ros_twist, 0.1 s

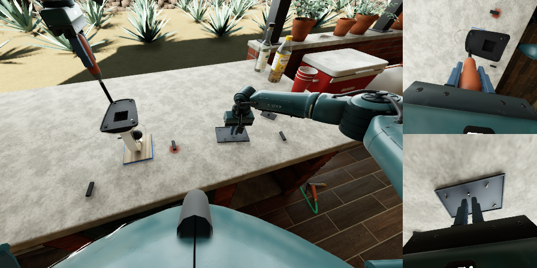R 586 -165 30, 17 0 -99, -2 100 0, 10. L 581 311 354, 1 -1 -100, -97 -23 0, 34. Base. Camera 109 -2 529, 68 -2 -73, -3 -100 0

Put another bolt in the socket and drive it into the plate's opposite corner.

right_twist: {linear: {x: 0.000, y: 0.000, z: 0.000}, angular: {x: 0.00, y: 0.00, z: 0.00}}
right_gripper: {position: 0.010}
left_twist: {linear: {x: 0.001, y: -0.005, z: -0.006}, angular: {x: 0.00, y: 0.00, z: 0.00}}
left_gripper: {position: 0.000}
cmd_vel: {linear: {x: 0.000, y: 0.000}, angular: {z: 0.00}}
